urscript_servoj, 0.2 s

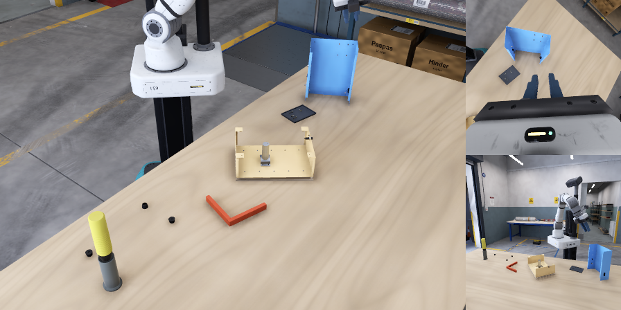R joints -65 36 67 32 75 59, 231 636 403, -44 27 -86, 9 96 25, 22. Torso joints 532. Base. Camera 1716 122 978, -80 6 -60, 8 100 0
servoj([-1.1346, 0.6328, 1.1699, 0.5593, 1.3151, 1.0261])
rq_move(205)
set_torso([0.532])
set_base([0.000, 0.000, 0.0000])

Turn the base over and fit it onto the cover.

servoj([-1.1856, 0.6390, 1.1654, 0.5050, 1.3312, 0.9377])
set_base([0.000, 0.000, -0.0005])
